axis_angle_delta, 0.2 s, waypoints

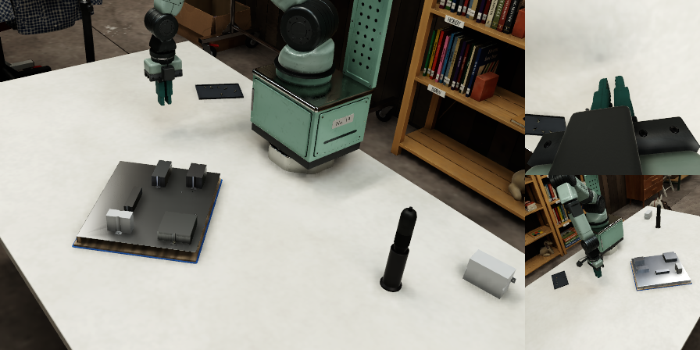R 258 -318 863, 0 3 -100, 99 -15 -1, 10. Camera 1040 1032 1687, -54 -62 -57, -78 62 7

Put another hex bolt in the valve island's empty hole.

position: -8.0 -5.0 -0.4; rotation: 0.96 -0.14 0.25 17.2
